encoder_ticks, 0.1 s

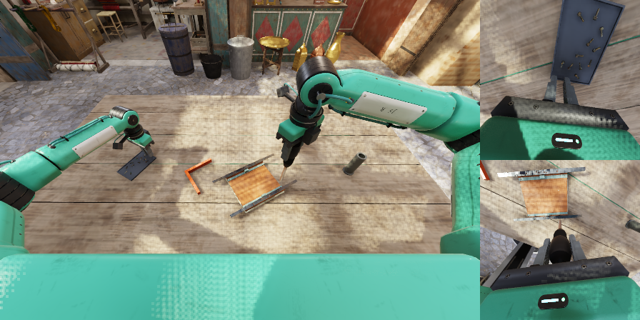R joints 87 42 -76 126 -85 101 47, 445 -147 269, 0 0 -100, 59 -81 1, 38. L joints 58 54 -67 80 72 -84 -3, 638 430 36, 0 0 -100, 46 89 0, 14. Torso joints 616. Base. Head 0 52. Camera 131 1 640, 61 0 -79, 0 -100 0
3041,2530,1184,3477,1079,3201,2588,38,2712,2657,1291,2963,2867,1092,2008,14,616,0,0,2048,2048,2640

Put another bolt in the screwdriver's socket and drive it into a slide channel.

3042,2530,1185,3477,1080,3201,2588,28,2697,2661,1288,2964,2864,1106,1989,9,616,0,0,2048,2049,2640
